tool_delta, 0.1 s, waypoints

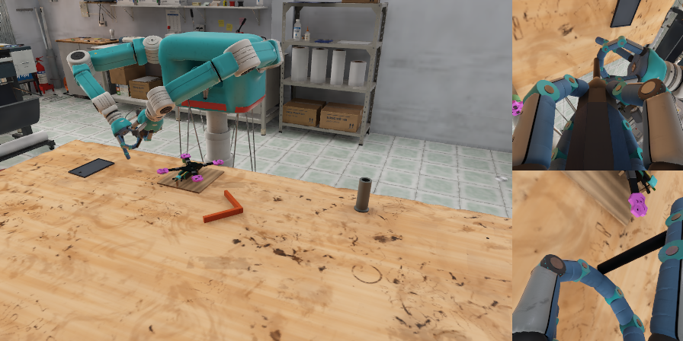R -465 538 1297, 57 74 -35, -53 0 -85, 0, tips 0 -3 109, 85 0 118, 0 3 110, -75 0 122. L -399 444 1229, -48 68 55, -85 -21 -48, 27, tips 0 20 122, 21 0 122, 0 -20 122, -20 0 122. Base. Camera 635, 0 44 90, 100 0 0

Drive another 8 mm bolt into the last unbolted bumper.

R499498501500500500500t500514487i501500500m500478476r500500500 L501499499499500507485t500476486i465497475m500536473r535497474 B500500500
